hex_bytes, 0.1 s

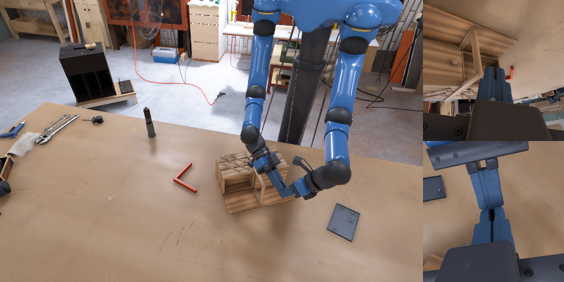R 247 753 590, 46 49 -74, -73 -27 -63, 6. L 257 770 572, -54 80 26, -72 -27 -64, 2. Base. Camera 948, -1 67 75, 100 1 0

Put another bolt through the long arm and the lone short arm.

800800800800800800FF8800800800800800800D4A800800800
